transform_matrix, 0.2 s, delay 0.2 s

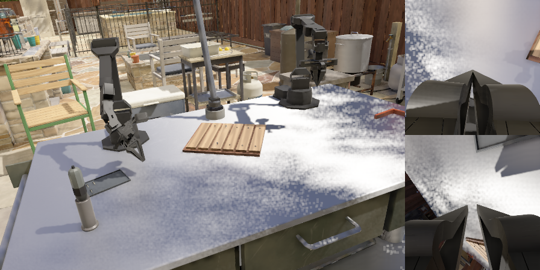R 386 -443 63, 50 42 -76, -82 -5 -57, 13. L 327 352 188, 8 -4 -100, -41 -91 0, 0. Camera 1384 -551 574, -86 29 -41, 35 93 -8
right matrix: 0.275 -0.823 0.497 0.386 -0.906 -0.050 0.419 -0.443 -0.320 -0.566 -0.759 0.063; gripper: 0.013
left matrix: 0.906 -0.415 0.079 0.327 -0.413 -0.910 -0.040 0.352 0.089 0.003 -0.996 0.188; gripper: 0.000

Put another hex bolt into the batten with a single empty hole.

right matrix: -0.204 -0.811 0.548 0.384 -0.855 0.420 0.305 -0.516 -0.478 -0.406 -0.779 0.059
left matrix: 0.906 -0.417 0.078 0.327 -0.415 -0.909 -0.039 0.352 0.087 0.003 -0.996 0.188
